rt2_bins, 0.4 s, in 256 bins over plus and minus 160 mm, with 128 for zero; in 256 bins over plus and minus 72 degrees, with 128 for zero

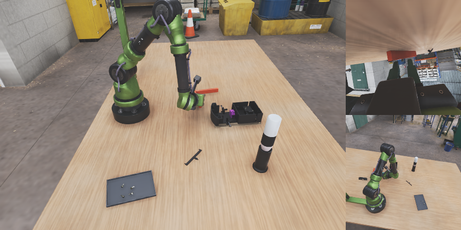R 308 64 41, 26 85 -45, -96 29 0, 22. Camera 260 -793 579, -7 80 -60, 100 5 -5

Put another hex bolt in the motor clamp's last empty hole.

0 127 124 126 149 122 127 195
